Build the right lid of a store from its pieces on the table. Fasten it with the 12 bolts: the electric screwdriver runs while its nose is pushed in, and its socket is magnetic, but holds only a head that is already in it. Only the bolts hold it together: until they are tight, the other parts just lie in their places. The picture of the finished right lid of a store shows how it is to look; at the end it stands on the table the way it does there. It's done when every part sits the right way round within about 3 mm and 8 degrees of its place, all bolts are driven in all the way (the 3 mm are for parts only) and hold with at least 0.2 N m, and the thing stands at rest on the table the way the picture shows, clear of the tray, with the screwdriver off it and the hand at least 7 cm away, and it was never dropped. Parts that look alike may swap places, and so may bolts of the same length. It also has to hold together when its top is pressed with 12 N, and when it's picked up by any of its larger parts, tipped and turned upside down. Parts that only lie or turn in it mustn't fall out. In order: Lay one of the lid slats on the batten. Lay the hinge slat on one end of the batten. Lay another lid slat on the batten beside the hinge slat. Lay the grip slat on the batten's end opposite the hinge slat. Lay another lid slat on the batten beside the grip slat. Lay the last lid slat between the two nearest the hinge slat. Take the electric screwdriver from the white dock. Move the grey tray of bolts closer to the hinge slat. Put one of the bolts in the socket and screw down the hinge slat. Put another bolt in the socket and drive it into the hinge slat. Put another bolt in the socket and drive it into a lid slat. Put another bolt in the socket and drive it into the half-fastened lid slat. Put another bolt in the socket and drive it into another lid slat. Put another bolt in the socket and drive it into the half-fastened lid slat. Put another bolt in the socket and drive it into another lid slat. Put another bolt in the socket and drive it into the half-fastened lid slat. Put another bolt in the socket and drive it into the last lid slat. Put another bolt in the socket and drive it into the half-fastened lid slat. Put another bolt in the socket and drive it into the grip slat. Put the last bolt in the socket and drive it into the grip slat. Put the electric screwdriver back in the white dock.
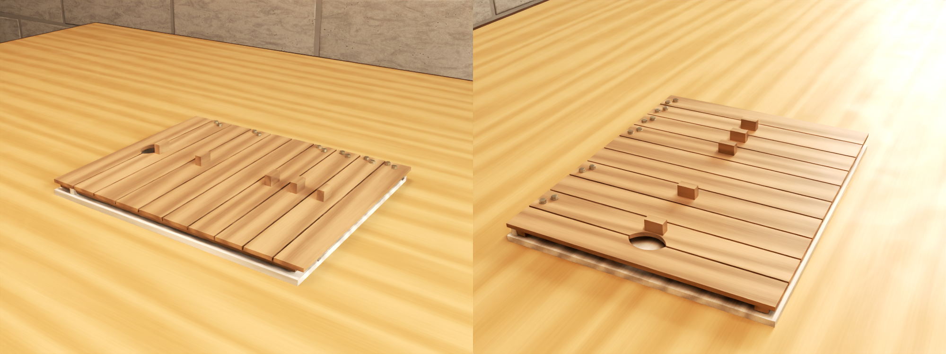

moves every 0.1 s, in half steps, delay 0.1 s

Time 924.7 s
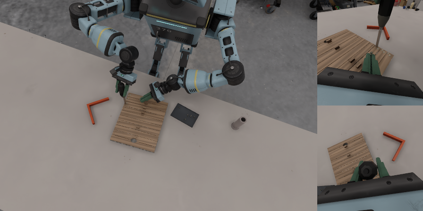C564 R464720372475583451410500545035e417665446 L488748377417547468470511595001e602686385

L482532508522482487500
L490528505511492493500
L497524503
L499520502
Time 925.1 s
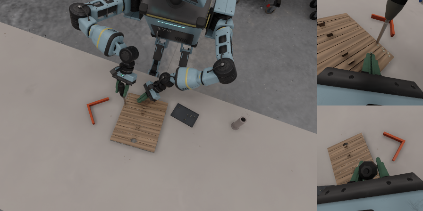C564 R464720372475583451410500545035e417665446 L484754378425558467459500591001e590682385

L500512500
L498506499
hold
hold
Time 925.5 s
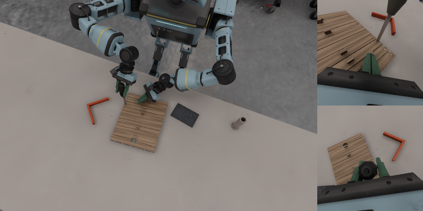C564 R464720372475583451410500545035e417665446 L484756378425557467460500591001e590685385

hold
hold
hold
hold
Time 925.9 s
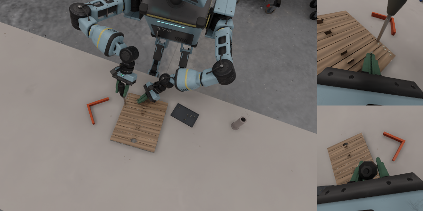C564 R464721372475583451410500545035e417666446 L484756378425557467460500591001e590685385

R500510500
hold
hold
R497508501
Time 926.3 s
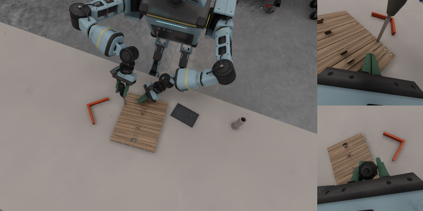C564 R464721372475583451411500545035e417666446 L484756378425557467460500591001e590685385

hold
hold
R500510500
hold
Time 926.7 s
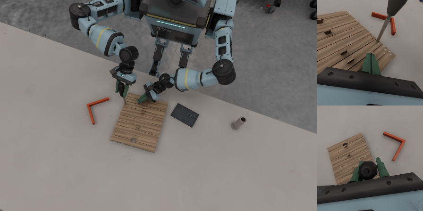C564 R464721372476583450410500545035e417666447 L484756378425557467460500591001e590685385

hold
hold
hold
R498506499
R500498500
